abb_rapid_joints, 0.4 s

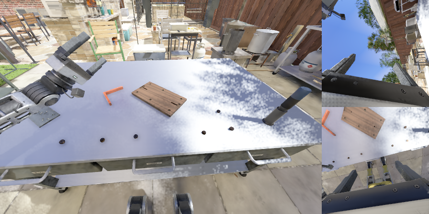R joints 126 16 -82 74 121 -115 68, 400 -51 420, 0 0 -100, 0 -100 0, 110. L joints 40 67 -45 108 40 25 96, 522 204 327, 61 -68 40, 60 8 -79, 110. Torso joints 333. Base. Head -2 45. Camera 121 -3 449, 71 -3 -71, -4 -100 0
T_ROB_R: MoveAbsJ [125.6,15.5,-81.7,73.6,120.6,-114.7,67.7], vmax, fine, tool0;
T_ROB_R: g_MoveTo 110.0;
T_ROB_L: MoveAbsJ [40.0,66.7,-45.2,108.3,39.6,24.9,96.3], vmax, fine, tool0;
T_ROB_L: g_MoveTo 110.0;
Set_torso [333.1];
Set_base [0.0,0.0,0.0];
Set_head [-2.4,44.9];

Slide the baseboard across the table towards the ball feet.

T_ROB_R: MoveAbsJ [125.6,15.6,-81.7,73.6,120.6,-114.7,67.7], vmax, fine, tool0;
T_ROB_L: MoveAbsJ [50.3,58.0,-54.5,103.0,11.4,35.7,81.6], vmax, fine, tool0;
